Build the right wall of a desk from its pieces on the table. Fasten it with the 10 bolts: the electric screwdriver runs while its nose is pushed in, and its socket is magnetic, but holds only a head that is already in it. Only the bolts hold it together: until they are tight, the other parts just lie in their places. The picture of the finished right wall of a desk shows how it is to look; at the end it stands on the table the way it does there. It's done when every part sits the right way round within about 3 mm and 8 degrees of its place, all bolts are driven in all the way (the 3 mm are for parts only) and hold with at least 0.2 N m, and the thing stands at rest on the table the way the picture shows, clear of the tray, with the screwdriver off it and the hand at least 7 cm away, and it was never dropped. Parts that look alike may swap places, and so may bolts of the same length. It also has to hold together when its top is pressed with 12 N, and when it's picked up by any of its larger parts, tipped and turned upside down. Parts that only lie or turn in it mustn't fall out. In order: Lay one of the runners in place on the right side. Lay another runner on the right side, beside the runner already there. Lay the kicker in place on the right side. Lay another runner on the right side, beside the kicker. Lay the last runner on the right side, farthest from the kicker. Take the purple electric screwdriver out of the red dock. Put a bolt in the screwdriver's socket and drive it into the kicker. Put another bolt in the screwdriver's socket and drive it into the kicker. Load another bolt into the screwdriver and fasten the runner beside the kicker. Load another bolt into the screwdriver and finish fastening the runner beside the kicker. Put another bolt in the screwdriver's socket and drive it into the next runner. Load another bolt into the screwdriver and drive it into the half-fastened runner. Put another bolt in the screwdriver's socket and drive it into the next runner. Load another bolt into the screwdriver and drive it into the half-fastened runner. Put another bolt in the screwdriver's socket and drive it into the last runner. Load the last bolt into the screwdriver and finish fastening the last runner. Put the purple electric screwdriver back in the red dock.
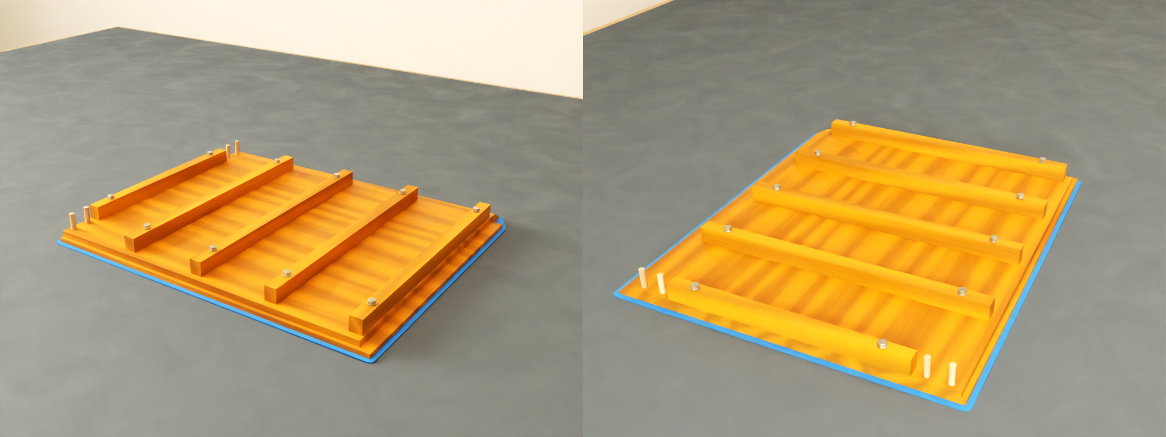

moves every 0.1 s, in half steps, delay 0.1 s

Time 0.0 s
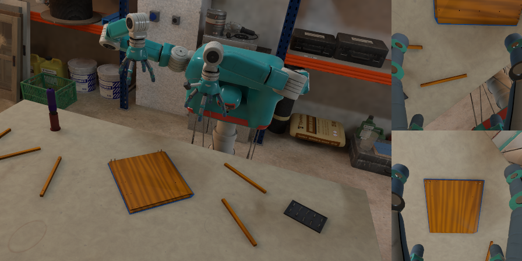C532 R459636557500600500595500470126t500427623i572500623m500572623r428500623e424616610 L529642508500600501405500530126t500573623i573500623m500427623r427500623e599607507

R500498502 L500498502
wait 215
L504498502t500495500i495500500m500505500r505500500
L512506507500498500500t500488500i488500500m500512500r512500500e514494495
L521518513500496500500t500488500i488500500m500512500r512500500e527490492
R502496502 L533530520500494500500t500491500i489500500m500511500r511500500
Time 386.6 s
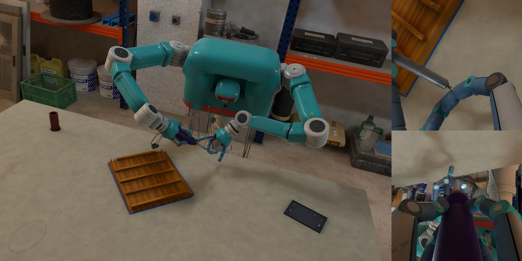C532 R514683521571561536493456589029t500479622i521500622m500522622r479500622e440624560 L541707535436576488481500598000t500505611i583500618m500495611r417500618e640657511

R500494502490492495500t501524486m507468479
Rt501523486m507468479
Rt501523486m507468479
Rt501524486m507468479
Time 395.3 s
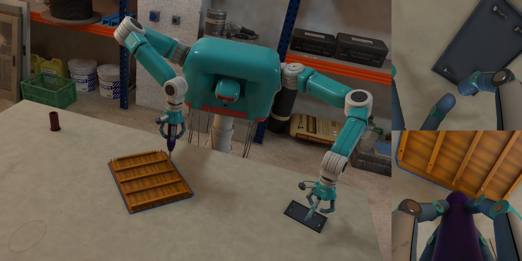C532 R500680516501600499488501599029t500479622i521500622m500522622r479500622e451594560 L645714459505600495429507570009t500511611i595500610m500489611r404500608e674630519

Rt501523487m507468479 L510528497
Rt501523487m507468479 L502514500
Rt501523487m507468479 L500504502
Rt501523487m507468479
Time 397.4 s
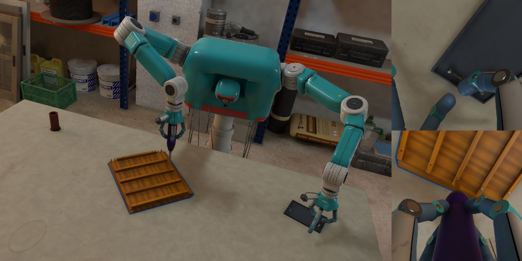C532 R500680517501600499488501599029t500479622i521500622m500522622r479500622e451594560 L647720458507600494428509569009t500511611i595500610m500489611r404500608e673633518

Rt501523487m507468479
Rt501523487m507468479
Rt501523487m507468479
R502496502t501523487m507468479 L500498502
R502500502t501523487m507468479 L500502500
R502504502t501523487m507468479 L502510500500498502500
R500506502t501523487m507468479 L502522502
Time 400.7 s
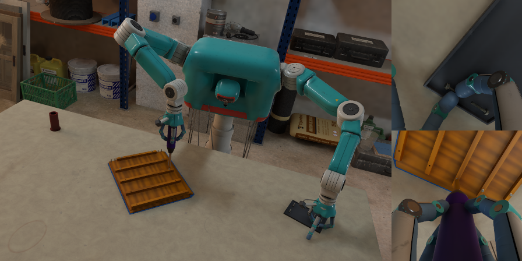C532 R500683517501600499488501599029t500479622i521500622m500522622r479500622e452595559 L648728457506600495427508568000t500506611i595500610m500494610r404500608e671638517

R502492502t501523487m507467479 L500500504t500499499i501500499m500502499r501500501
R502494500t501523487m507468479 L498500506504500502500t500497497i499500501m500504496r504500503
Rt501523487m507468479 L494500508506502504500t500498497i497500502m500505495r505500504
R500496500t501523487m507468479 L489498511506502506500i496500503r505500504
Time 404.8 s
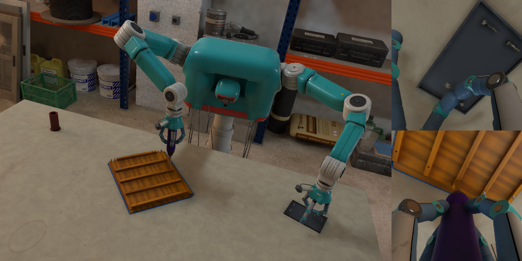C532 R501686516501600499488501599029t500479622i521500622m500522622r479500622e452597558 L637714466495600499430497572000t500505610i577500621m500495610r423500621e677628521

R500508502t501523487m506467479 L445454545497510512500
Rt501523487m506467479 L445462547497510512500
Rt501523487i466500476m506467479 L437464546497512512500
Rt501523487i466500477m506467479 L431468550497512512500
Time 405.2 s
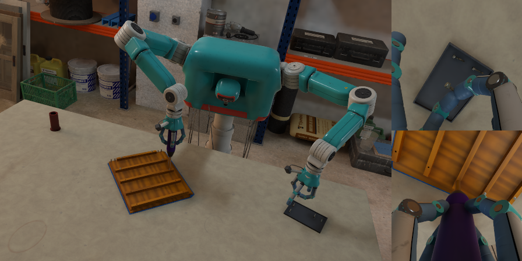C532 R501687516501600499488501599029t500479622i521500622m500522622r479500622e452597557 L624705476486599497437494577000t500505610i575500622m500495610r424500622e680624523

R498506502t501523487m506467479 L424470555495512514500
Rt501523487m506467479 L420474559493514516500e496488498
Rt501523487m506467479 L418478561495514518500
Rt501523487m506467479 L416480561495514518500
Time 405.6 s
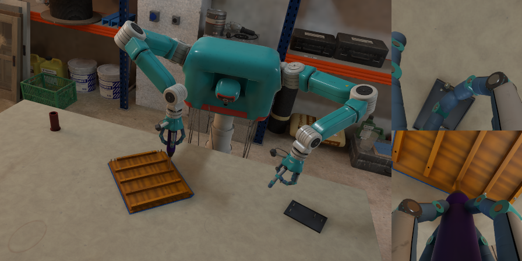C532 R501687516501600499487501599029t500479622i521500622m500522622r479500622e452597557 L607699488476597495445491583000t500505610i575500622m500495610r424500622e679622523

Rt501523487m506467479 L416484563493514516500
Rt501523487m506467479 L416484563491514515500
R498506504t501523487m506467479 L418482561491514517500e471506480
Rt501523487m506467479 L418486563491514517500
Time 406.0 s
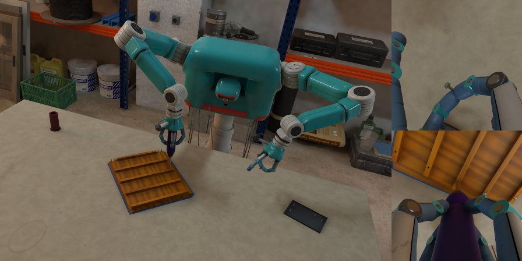C532 R501687516501600499488501599029t500479622i521500622m500522622r479500622e452597557 L588696501463593492456490589000t500505610i575500622m500495610r425500622e674623519

Rt501523487m506467479 L416490567491514515500
Rt501523487m506467479 L416494565491514515500
Rt501523487m506467479 L422500559491512515500e446536473
R500506504t501523487m506467479e500508500 L429506554491512513500
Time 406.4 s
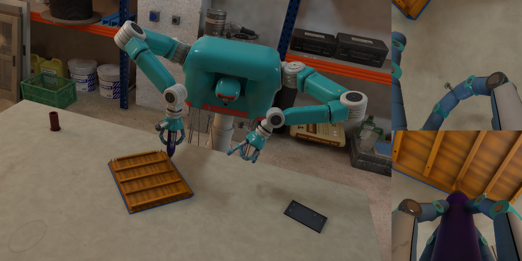C532 R501687516501600499488501599029t500479622i521500622m500522622r479500622e452598558 L569695515452587490466492594000t500505610i575500622m500495610r425500622e663630513

Rt501523487m506467479 L433510548491510511500
Rt501523487m506468479 L437516544491510511500t500498498i501500500m500506496
R498508504t501523487m506467479 L443528543493508512500i502500499m500505496r499500500
Rt501523487m506467479 L443532543493508512500i503500498r497500499
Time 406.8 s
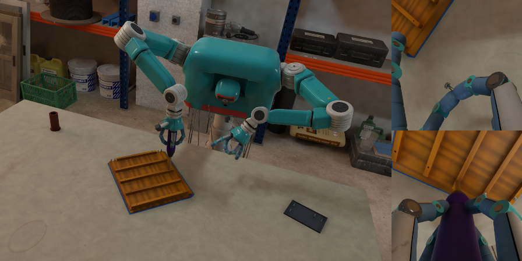C532 R501688516501600499487501599029t500479622i521500622m500522622r479500622e452598557 L555699525444582489474495597000t500505610i576500622m500495610r424500622e651641510

Rt501523487m506467479 L441536546491508511500i504500498r496500498
Rt501523487m506467479 L449532541491508509500
Rt501523487m506467479 L464520530494506508500t500498499i503500499r497500499
Rt501523487m506467479 L481508515r498500499
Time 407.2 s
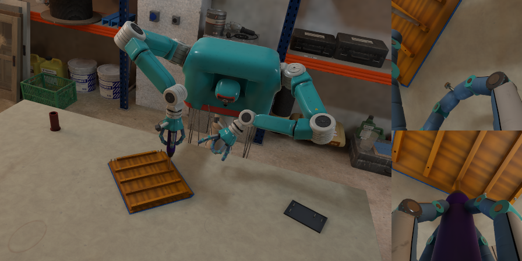C532 R501688516501600499487501599029t500479622i521500622m500522622r479500622e452598557 L543706534437577488480499598000t500505610i580500620m500495610r421500620e642654511

Rt501523487m506467479
Rt501523487m506467479 L498498502i501500499m500504497
Rt501523487m506467479r530501481 Lr498500499
Rt501523487m506467479r530501481 Li502500499
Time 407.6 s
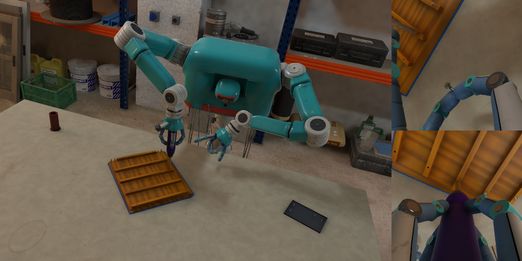C532 R501688516501600499487501599029t500479622i521500622m500522622r479500622e452598557 L541707535436576488481500598000t500505610i581500619m500495610r419500619e640655511

Rt501523487m506467479r530501481
Rt501523487m506467479r530501481
Rt501523487m506467479r530501481
Rt501523487m506467479r530501481
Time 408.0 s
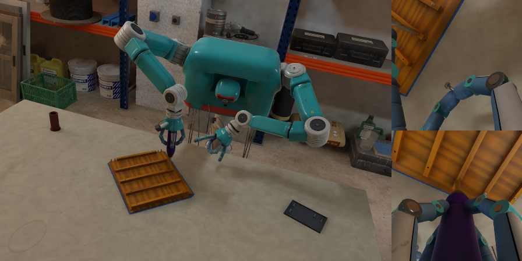C532 R501688516501600499487501599029t500479622i521500622m500522622r479500622e452598557 L541707535436576488481500598000t500505610i583500618m500495610r417500618e640655511

Rt501523487m506467479r530501481
Rt501523487m506467479r530501481
Rt501523487m506467479r530501481
Rt501523487m506467479r530501481
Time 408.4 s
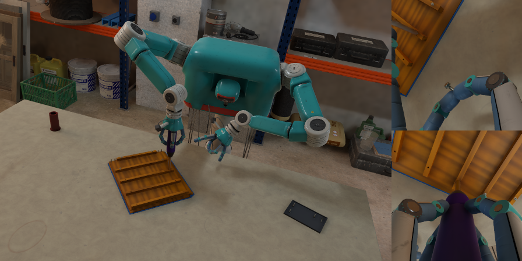C532 R501688516501600499487501599029t500479622i521500622m500522622r479500622e452598557 L541707535436576488481500598000t500505610i583500618m500495610r417500618e640655511

Rt501523487m506467479r530501481
Rt501523487m506467479r530501481
Rt501523487m506467479r530501481
Rt501523487m506467479r530501481
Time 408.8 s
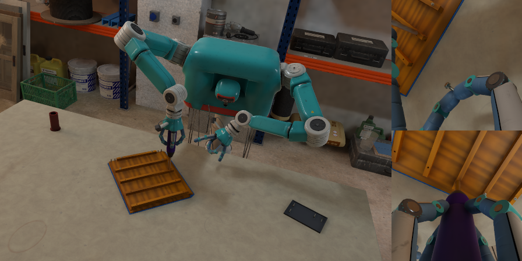C532 R501688516501600499487501599029t500479622i521500622m500522622r479500622e452598557 L541707535436576488481500598000t500505610i583500618m500495610r417500618e640655511

Rt501523487m506467479r530501481
R500504502t501523487m506467479r530501481
Rt501523487m506467479r530501481
R498506504t501523487m506467479r530501481
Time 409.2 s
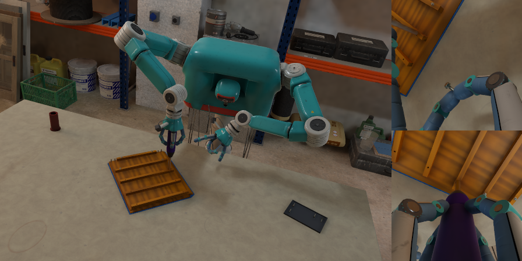C532 R501688516501600499487501599029t500479622i521500622m500522622r479500622e452598557 L541707535436576488481500598000t500505610i583500618m500495610r417500618e640655511

Rt501523487m506467479r530501481
Rt501523487m506467479r530501481
Rt501523487m506467479r530501481
Rt501523488m506467479r530501481
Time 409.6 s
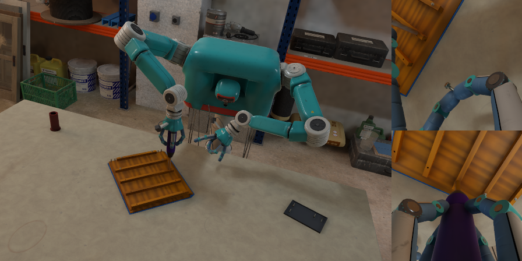C532 R501688516501600499487501599029t500479622i521500622m500522622r479500622e452598557 L541707535436576488481500598000t500505610i583500618m500495610r417500618e640655511

Rt501523488m506467479r530501481
Rt501523487m506467479r530501481 Lm500505496
Rt501523487m506468479r530501481
Rt501523487m506468479r530501481
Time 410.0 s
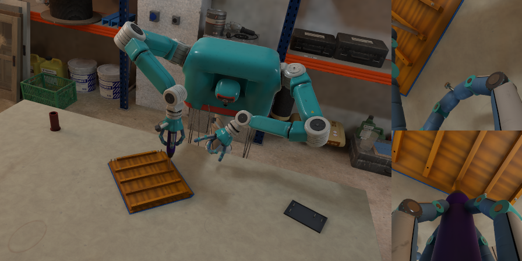C532 R501688516501600499487501599029t500479623i521500622m500522622r479500622e452598557 L541707535436576488481500598000t500505610i583500618m500495610r417500618e640655511

Rt501523487m506468479r530501481
Rt501523487m506468479r530501481
Rt501523487m506468479r530501481
Rt501523487m506468479r530501481
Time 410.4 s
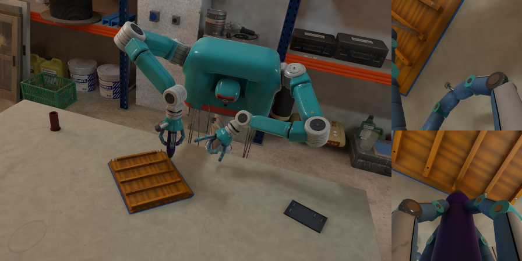C532 R501688516501600499487501599029t500479623i521500622m500522622r479500622e452598557 L541707535436576488481500598000t500505610i583500618m500495610r417500618e640655511

Rt501523487m506468479r530501481
Rt501523487m506468479r530501481
Rt501523487m506468479r530501481
Rt501523487m506468479r530501481
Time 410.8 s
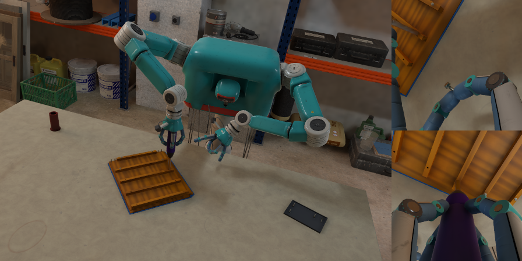C532 R501688516501600499487501599029t500479623i521500622m500522622r479500622e452598557 L541707535436576488481500598000t500505610i583500618m500495610r417500618e640655511

Rt501523487m506468479r530501481
R498504502t501523487m506468479r530501481
Rt501523487m506468479r530501481
R500504504t501523487m506468479r530501481
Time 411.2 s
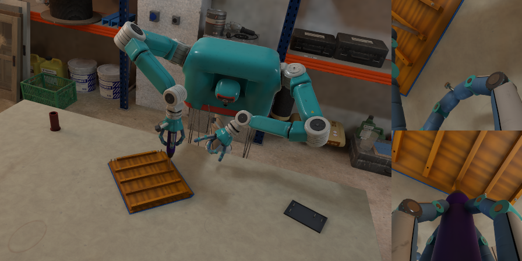C532 R501688516501600499487501599029t500479623i521500622m500522622r479500622e452598557 L541707535436576488481500598000t500505610i583500618m500495610r417500618e640655511

Rt501523487m506468479r530501481
R498504504t501523487m506468479r530501481
Rt501523487m506468479r530501481
Rt501523487m506468479r530501481
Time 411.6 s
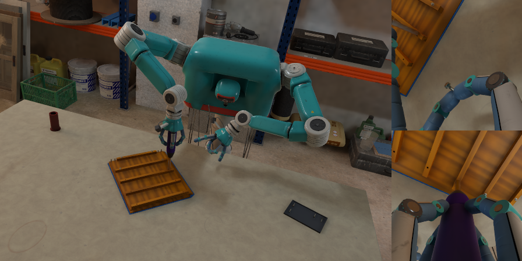C532 R501688516501600499487501599029t500479623i521500622m500522622r479500622e452598557 L541707535436576488481500598000t500505610i583500618m500495610r417500618e640655511

Rt501523487m506468479r530501481
R500506504t501523487i467501478m506468479r530501481
Rt501523487m506468479r530501481
Rt501523487m506468479r530501481
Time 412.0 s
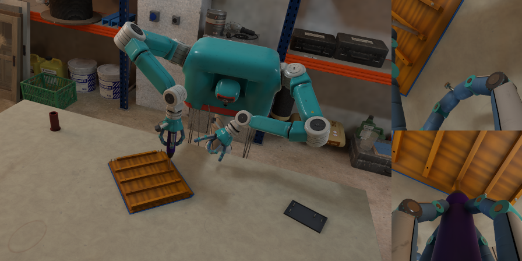C532 R501689517501600499488501599029t500479623i521500622m500522622r479500622e452598557 L541707535436576488481500598000t500505610i583500618m500495610r417500618e641655511

Rt501523487m506468480r530501481
Rt501523487m506468480r530501481
Rt501523487m506468480r530501481
Rt501523487m506468479r530501481
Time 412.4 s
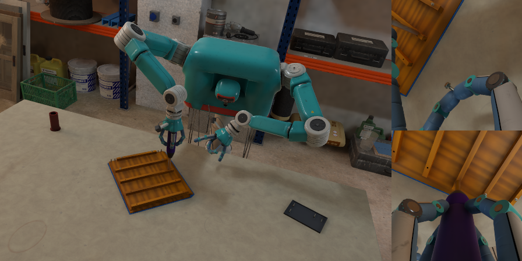C532 R501689517501600499488501599029t500479623i521500622m500522622r479500622e452598557 L541707535436576488481500598000t500505610i583500618m500495610r417500618e641655511

Rt501523487m506468479r530501481
R500498504t501523487m506468480r530501481
R500488504t501523487m506468480r530501481 Lt500499499
R498474504t501523487m506468480r530501481
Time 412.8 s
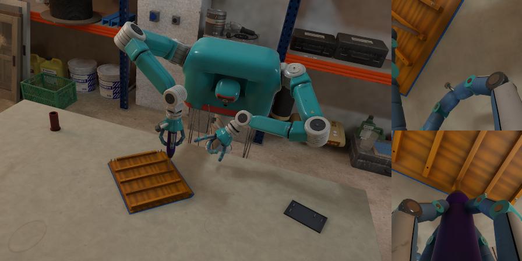C532 R501688517501600499488501599029t500479623i521500622m500522622r479500622e452598558 L541707535436576488481500598000t500505610i583500618m500495610r417500618e640655511

R498460504502500498500t501523486i466501477m506468479
R502456498504500492500t501523487m506467479r530501481 Lt500498499
R502466496509500485500t501523487m506467479r530501481
R499480490516500475500t501523487m506467479r530501481
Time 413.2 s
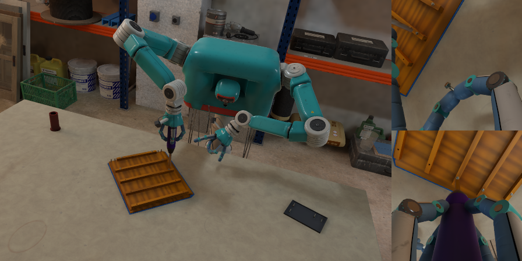C532 R501682517505600502488499599029t500479623i521500622m500522622r479500622e449597560 L541707535436576488481500598000t500505610i583500618m500495610r417500618e640655511

R497486484522500465500t501523487m506467479r530501481
R499492482527500460500t501523487m506467479r530501481
R501496482527500458500t501523487i466501477m506467479r530501481
R503498482527500458500t501523487i466501477m506467479r530501481
